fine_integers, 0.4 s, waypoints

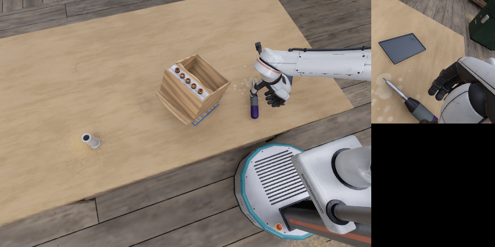R 485 220 85, 9 14 -99, -23 -96 -16, 56, tips 21 28 176, 29 105 178, 6 105 178, -18 106 173, -39 109 155. Base. Camera 198 706 838, 32 -14 -94, -32 -95 3
48548,21997,8532,-29629,3649,-1153,5587,2127,2805,17648,2948,10524,17820,576,10520,17812,-1750,10598,17267,-3938,10896,15515,0,0,0

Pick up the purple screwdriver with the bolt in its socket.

47076,22725,7031,-29107,6311,-1118,5671,2138,2737,17664,2946,10543,17823,577,10540,17818,-1751,10584,17267,-3933,10834,15521,0,-2,0
